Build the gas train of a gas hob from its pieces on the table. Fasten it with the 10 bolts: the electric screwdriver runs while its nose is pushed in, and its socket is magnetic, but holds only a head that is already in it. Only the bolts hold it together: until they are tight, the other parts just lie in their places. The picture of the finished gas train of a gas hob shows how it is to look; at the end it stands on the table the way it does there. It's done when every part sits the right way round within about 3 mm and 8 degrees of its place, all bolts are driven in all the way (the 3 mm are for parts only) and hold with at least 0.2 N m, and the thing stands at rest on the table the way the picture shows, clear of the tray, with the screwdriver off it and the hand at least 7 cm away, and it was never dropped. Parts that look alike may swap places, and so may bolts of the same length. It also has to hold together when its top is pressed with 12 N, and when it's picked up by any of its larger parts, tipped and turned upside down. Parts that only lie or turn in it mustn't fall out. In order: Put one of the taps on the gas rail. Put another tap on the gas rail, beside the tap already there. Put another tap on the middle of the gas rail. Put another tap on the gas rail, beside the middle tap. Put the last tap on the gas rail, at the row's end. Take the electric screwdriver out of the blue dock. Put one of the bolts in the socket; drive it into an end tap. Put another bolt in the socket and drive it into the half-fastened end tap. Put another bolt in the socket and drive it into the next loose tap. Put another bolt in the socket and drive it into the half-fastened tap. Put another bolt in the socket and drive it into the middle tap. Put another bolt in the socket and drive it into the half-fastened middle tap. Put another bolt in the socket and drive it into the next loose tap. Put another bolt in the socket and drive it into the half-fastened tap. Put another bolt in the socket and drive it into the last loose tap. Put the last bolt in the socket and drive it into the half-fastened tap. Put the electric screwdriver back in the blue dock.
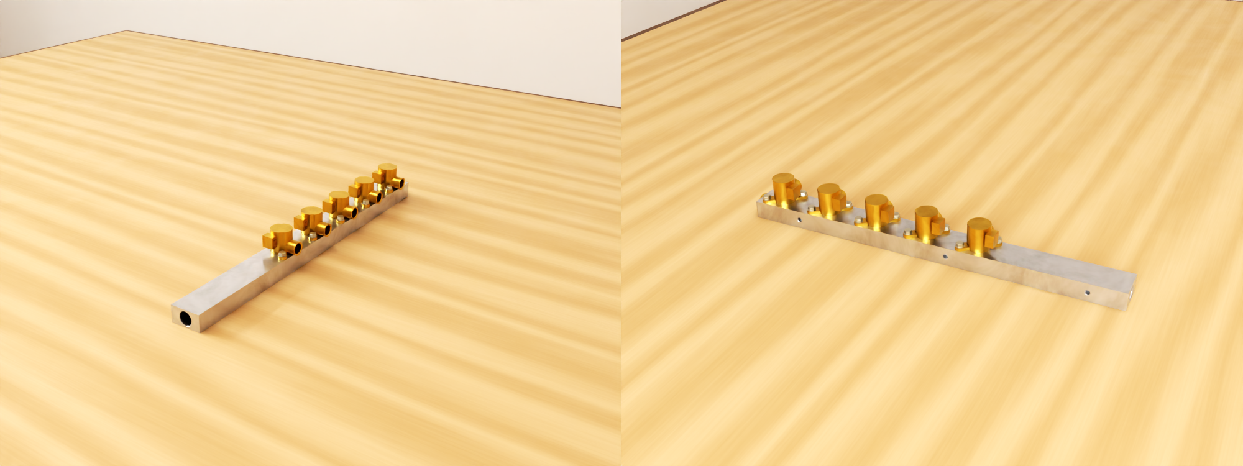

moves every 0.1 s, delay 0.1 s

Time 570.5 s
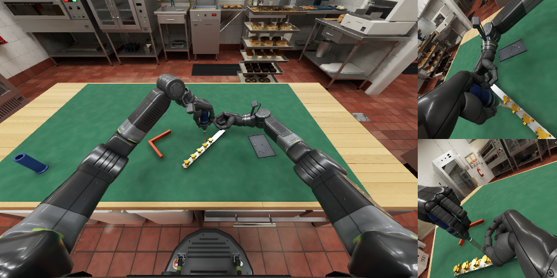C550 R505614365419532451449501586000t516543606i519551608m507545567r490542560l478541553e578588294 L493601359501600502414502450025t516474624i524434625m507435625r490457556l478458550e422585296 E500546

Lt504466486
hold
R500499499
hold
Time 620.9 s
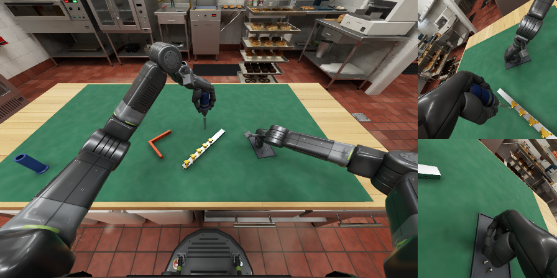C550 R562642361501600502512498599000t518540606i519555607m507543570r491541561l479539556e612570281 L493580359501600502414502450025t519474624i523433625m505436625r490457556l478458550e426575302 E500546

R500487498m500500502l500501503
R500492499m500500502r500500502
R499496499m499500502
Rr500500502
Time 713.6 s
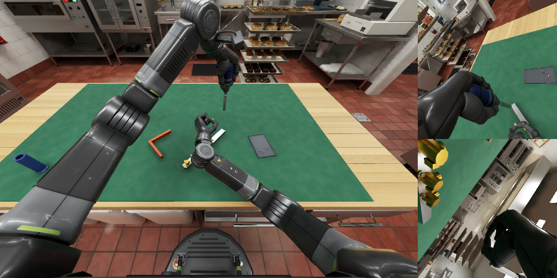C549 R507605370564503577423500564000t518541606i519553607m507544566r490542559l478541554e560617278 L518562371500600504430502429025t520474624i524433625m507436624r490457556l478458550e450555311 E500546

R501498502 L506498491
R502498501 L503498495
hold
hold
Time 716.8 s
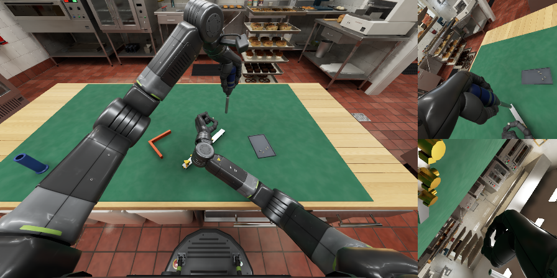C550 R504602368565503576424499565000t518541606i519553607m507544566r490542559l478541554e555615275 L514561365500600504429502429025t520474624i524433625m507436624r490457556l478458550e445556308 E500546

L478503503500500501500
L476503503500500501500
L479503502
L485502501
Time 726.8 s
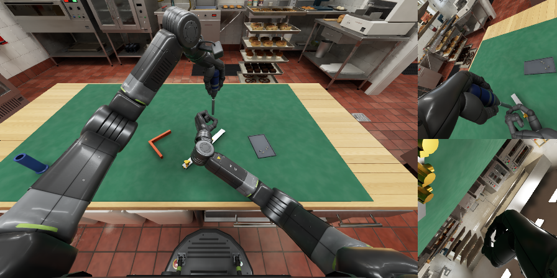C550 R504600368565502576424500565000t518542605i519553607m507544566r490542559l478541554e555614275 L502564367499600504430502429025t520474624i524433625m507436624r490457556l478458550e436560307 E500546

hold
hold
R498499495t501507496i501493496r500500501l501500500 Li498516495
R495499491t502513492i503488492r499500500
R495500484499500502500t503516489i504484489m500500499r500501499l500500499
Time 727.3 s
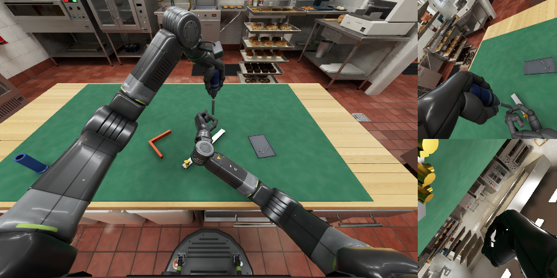C550 R503600367565502576424500565000t518542605i519553607m507544566r490542559l479541554e554615274 L502564367499600504430502429025t520474624i524433625m507436624r490457556l478458550e436560307 E500546

R499500480498500504500t503516489m500501498r500501498l500501498
R509501477496501507500m500501497r500501498
R521502478495501510500t503516489r500501498
R534503480493501513500l500500499 L499501497500501500500
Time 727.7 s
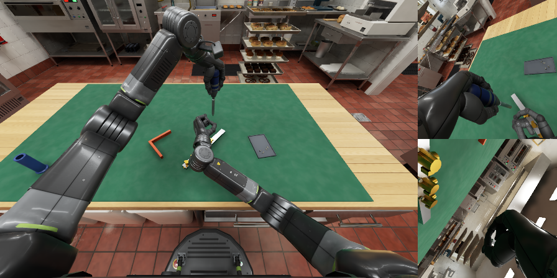C549 R508603363564510576424497565000t518543605i519551607m507545564r490543557l478542552e561620273 L505566371499600504430502428025t520474624i524433625m507436624r490457556l478458550e441562310 E500546

R544503482491501515500m500500499l500500499 L497505496500503500500
R550502484490502516500i504485489e537504483 L494511493500506500500
R552502485490502516500 L491516489500509500500
R552502485491502517500 L487524486500513500500
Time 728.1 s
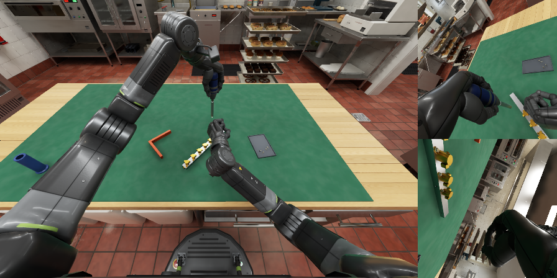C550 R522604353561533572426490567000t518543605i519551607m507545563r490543556l478542551e571620262 L500568366499600504426502433025t520474624i524433625m507436624r490457556l478458550e433564306 E500546

R552503484490502517500t503517489 L483530483500516500500
R547502485490502517500 L481532482500517500500
R541501487489502519500 L481533480500517500500
R527500492488502521500i504484488 L483532481500516500500m498515493
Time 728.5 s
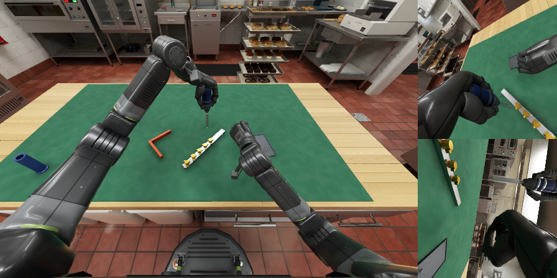C550 R542606347552556565431482570000t518543606i519552607m507545563r490543556l478542551e586619253 L493580359500600504413502450025t520474624i524433625m507436624r490457556l478458550e424575301 E500546

R514500496486502523500 L484533482500516500500
R498500501485502526500 L486529485500513500500m499515493
R487500504484502528500t503517488 L488526487500510500500
R481500506483502529500 L493520491500507500500
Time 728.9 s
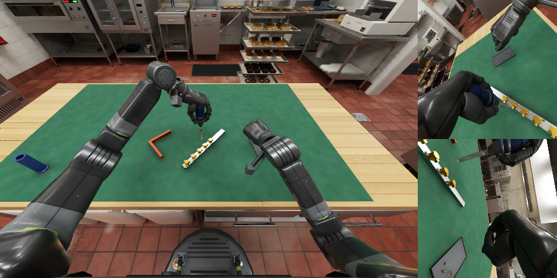C550 R546608346533578552439475575000t518543606i519552607m507545563r490543556l478542551e587618254 L488593354500600505406502467024t520474624i524433625m505436624r490457556l478458550e418582297 E500546

R479500507483502529500 L496516495499504500500
R479501507483502530500 L499511497
R480502507483502530500 L499506499
R480502507483502530500 L500503499
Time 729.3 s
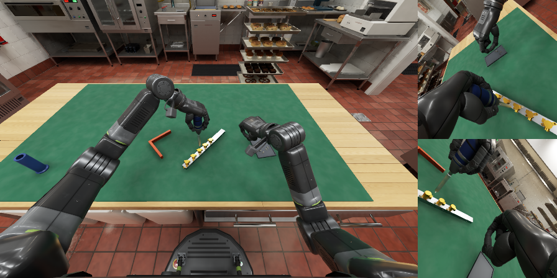C550 R535610348493596528454472584000t518543606i519552607m507545563r490543556l478542551e577619262 L486600351501600504404502473024t520474624i524433625m505436624r490457556l478458550e416586294 E500546

R480502507483502529500
R479503506483502529500e489500506
R479504506483503530500e497499503
R480505506484503530500e502499501
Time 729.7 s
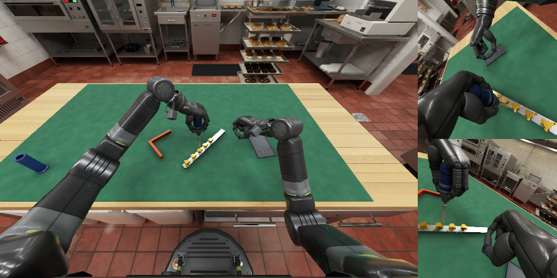C550 R525611350455589505467478592000t518543606i519552607m507545563r490543556l478542551e572619264 L486601351501600504404502473024t520474624i524433625m505436624r490457556l478458550e416587294 E500546

R479505506483503530500e503499500
R479506505483502529500e501500499
R478506505484502529500e498501499
R476506504485502527500e496502498
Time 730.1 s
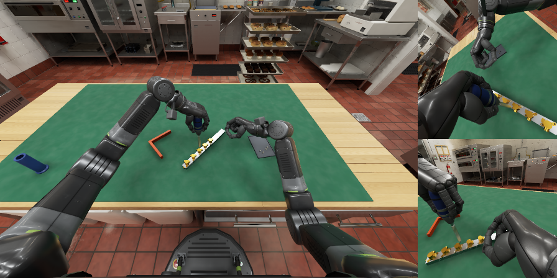C550 R515612352423562488477489597000t518543606i519552607m507545563r490543556l478542551e572619264 L486601351501600504404502473024t520474624i524433625m505436624r490457556l478458550e416587294 E500546

R475505504487502523500e497502499
R475503502490502517500e498500500
R477502499494501512500e500500501
R482499497497501506500e502499501 Lt500466487
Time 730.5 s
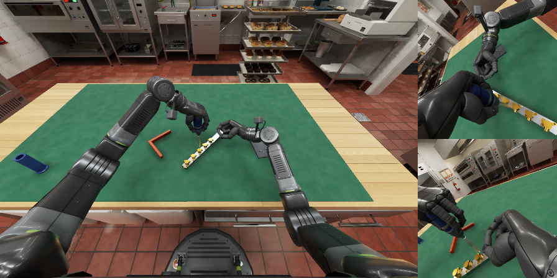C550 R505613353408535482481500598000t518543606i519552607m507545563r490543556l478542551e571619264 L486601351501600504404502473024t520474624i524433625m505436624r490457556l478458550e416586294 E500546

R487500497e503499501
R492498497
R497499498
hold
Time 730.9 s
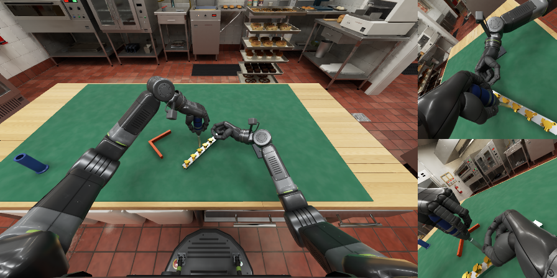C550 R500613352407531482481501598000t518543606i519552607m507545563r490543556l478542551e572619264 L486601351501600504404502473024t520474624i524433625m505436624r490457556l478458550e416587294 E500546

Li498517495
hold
hold
Li497517494
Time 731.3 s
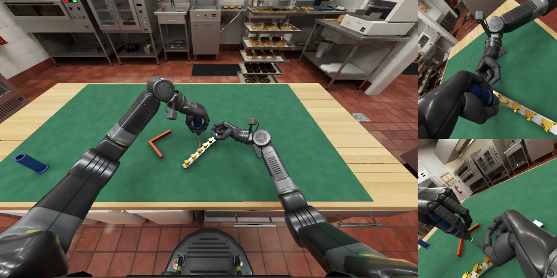C550 R500613352407531482481501598000t518543606i519552607m507545563r490543556l478542551e572619264 L486601351501600504404502473024t520474625i524433625m505436624r490457556l478458550e416587294 E500546

hold
hold
Lm500514494
hold
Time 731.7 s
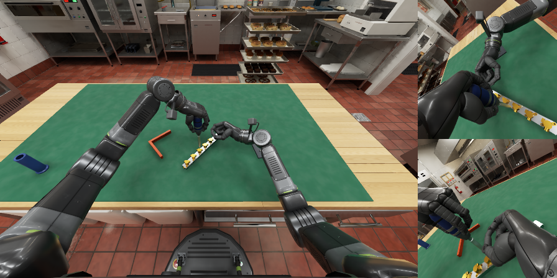C550 R500613352407532482481501598000t518543606i519552607m507545563r490543556l478542551e572619264 L486601351501600504404502473024t520474625i524433625m505436624r490457556l478458550e416587294 E500546

hold
hold
hold
hold
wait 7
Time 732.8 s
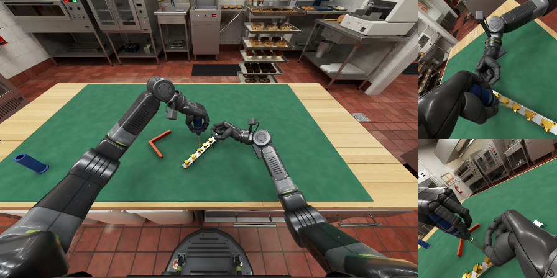C550 R500613352407532482481501598000t518543606i519552607m507545563r490543556l478542551e572619264 L486601351501600504404502473024t520474625i524433625m505436624r490457556l478458550e416587294 E500546

hold
hold
hold
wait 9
L499498498t499466486
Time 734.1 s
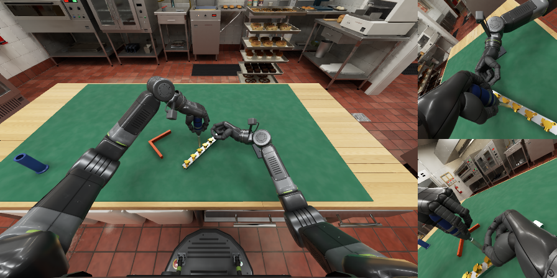C550 R500613352407532482481501598000t518543606i519552607m507545563r490543556l478542551e572619264 L486601351501600504404502473024t520474625i524433625m505436624r490457556l478458550e416587294 E500546

L498500497
L497502497
L498505498
L499506499
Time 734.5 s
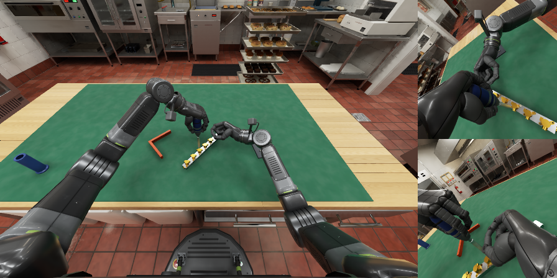C550 R500613352407532482481501598000t518543606i519552607m507545563r490543556l478542551e572619264 L485602351501600504404502473024t519474624i524433625m505436625r490457556l478458550e416587293 E500546

L500507498
L501506498
L502502499
L503499500
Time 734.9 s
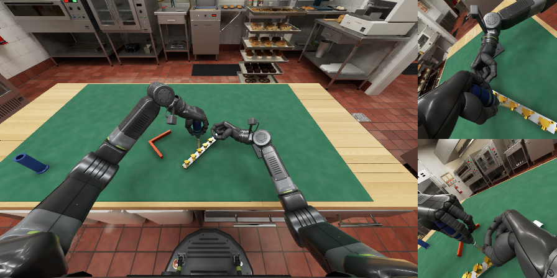C550 R500613352407532482481501598000t518543606i519552607m507545563r490543556l478542551e572619264 L486606351501600504404502473024t518474624i524433625m505436625r490457556l478458550e416589292 E500546

R500499499 L503498499
L503499499
hold
L500499499
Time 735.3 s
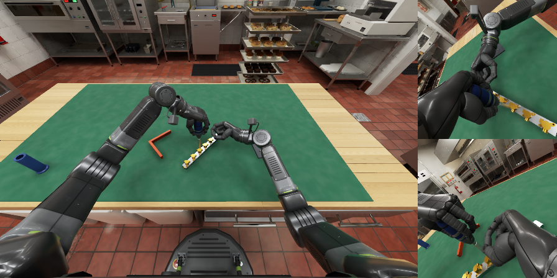C550 R500614352407532482481501598000t518543606i519552607m507545563r490543556l478542551e572619264 L487606351501600504404501473024t518474624i524434625m505436625r490457556l478458550e416589292 E500546

L498498499
L497498499
L497498499
hold
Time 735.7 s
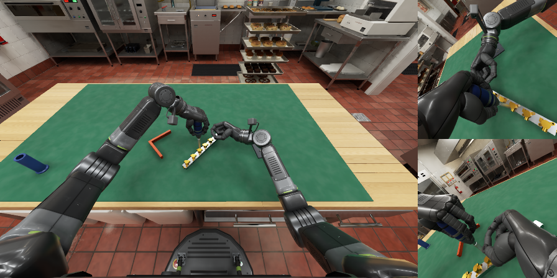C550 R500614352407532482481501598000t518543606i519552607m507545563r490543556l478542551e572619264 L486606351501600504404502473024t518474624i524433625m505436625r490457556l478458550e416589292 E500546

L500498499
L502499499
hold
L501499499
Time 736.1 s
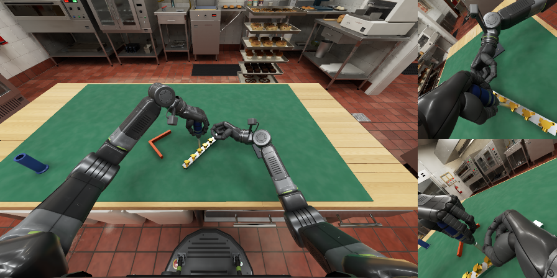C550 R500614352407532482481501598000t518543606i519552607m507545563r490543556l478542551e572619264 L486606351501600504404502473024t518474624i524433625m505436625r490457556l478458550e416589292 E500546

hold
Li498516495
hold
hold
hold
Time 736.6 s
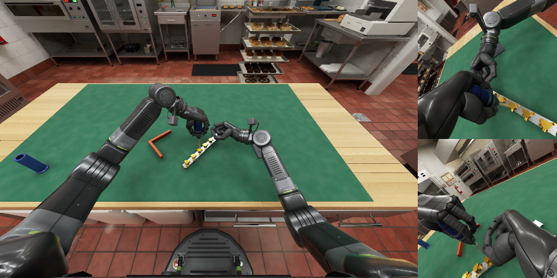C550 R500614352407532482481501598000t518543606i519552607m507545563r490543556l478542551e572619264 L486607351501600504404502473024t518474624i524433625m505436625r490457556l478458550e416589292 E500546

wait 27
Rt502513491i503486491
Rt502509497i501494502m500500501
Rt500492514i497515517m500499504r500499502l500500501
Rt496465519i495543518m500499506r500498504l501498502
Rt499451514i496551510m500501507r500498507l501498505
Rt497456504i499537499m500500506r500499504l501498506
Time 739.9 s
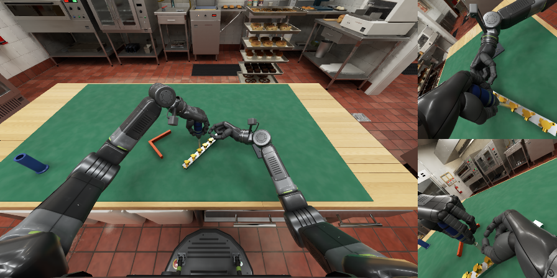C550 R500614352407532482481501598023t516524623i515580627m507544567r490542559l478540552e572619264 L486607351501600504404502473024t518474624i524433625m505436625r490457556l478458550e416589292 E500546

Rt500476498m500500505l500499505
Rt499489498i500505499m500499504r500500502l500500504
Rl500500502
Ri500501500r500500502
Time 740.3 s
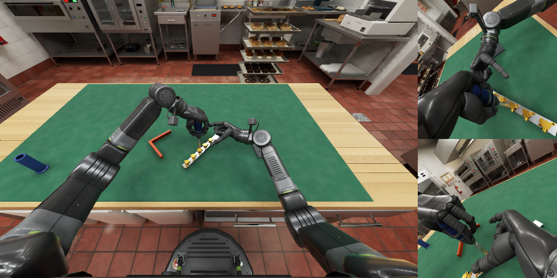C550 R500614352407532482481501598071t515488623i515605624m507544574r490541564l479539559e572619264 L486607351501600504404502473024t518474624i524433625m505436625r490457556l478458550e416589292 E500546

Rr500500502
hold
hold
Rr500499501
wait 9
Rt501503501i500499500
R499499499t501510502i500494502
Rt500516501i499489501
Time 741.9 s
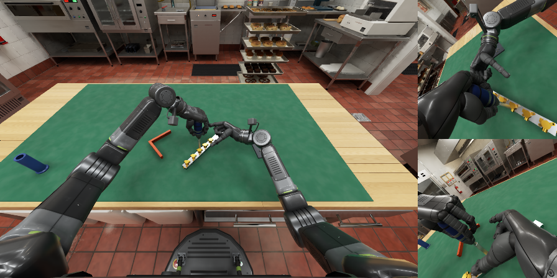C550 R500614352407532482481501598067t515491624i515604624m507544574r490540566l479539559e572619264 L486607351501600504404502473024t518474624i524433625m505436625r490457556l478458550e416589292 E500546

R497499498i500485501
R495499498t500509499i500488500
R493500497t500510500i500489500
R492500498t500514500i500488500
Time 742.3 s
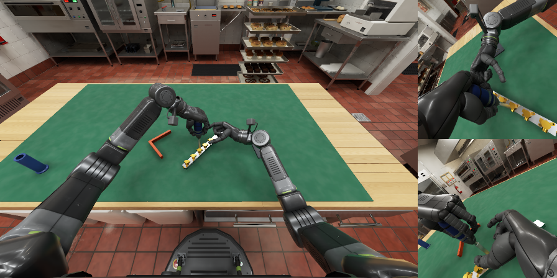C550 R498614352407532482482501598044t515507624i515587625m507544574r490540566l479539559e571619264 L486607351501600504404502473024t518474624i524433625m505436625r490457556l478458550e416589292 E500546

R491500497t500513500i500488500
R491499497t500501500i500499500
R489499497t501509499i501491499m500500498r500500498l500500499
R487499497t501521496i502479496m500500497r500500497l501500498
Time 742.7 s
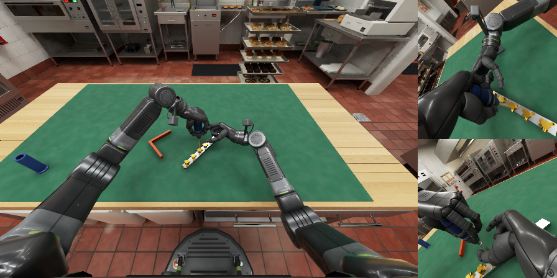C550 R495614351407532482481501598030t515516624i515579625m507544574r490540566l479539559e569620264 L486607351501600504404502473024t518474624i524433625m505436625r490457556l478458550e416589292 E500546

R485498497t503533491i504467491m500500497r500500497l501500497
R485497496t502529490i503472490m500500497r500500497
R487497496t499484504i498516504m500500502r500500502l500500502
R488497496t499478505i498521505r500500502 Lt501465486
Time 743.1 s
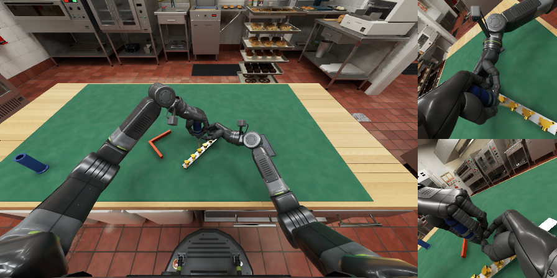C550 R490614351407532483482501598000t515538621i517556621m507544571r490540563l479539557e567620264 L486607351500600504404501473025t518476625i524435625m505437624r490457556l478458550e416589292 E500546

R490498496t499474504i498525504 Li498514495m500512495
Rt500489501i499507501m499500502r500500501
Rt500511500i500495500
Rt500513500i500495500 Lt502465486i497515495m500514494
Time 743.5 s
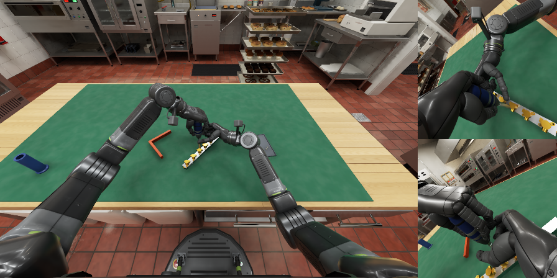C549 R491616354407532482481501598027t515518625i515576626m506543574r490540565l479539559e570622268 L490609354501600504404502473025t517475624i525434625m505436625r490457556l478458550e420591295 E500546

Ri500493500
Rt500507499i500493499
Ri500493500
Rt500504500i500494500
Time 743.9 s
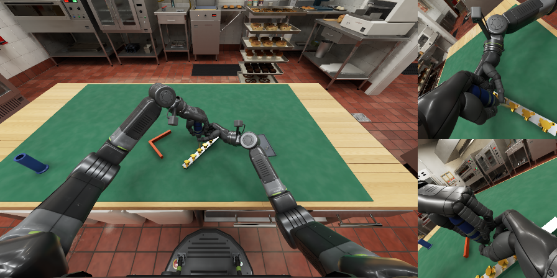C550 R487614350407532482481501598012t515529625i515569625m506543574r490540565l479539559e565620264 L486607351501600504404502473025t518475624i524434625m505436625r490457556l478458550e416589292 E500546

Rt500499500i500495500
Ri500494500
Ri500494500
Rt501510497i501491497m500500499
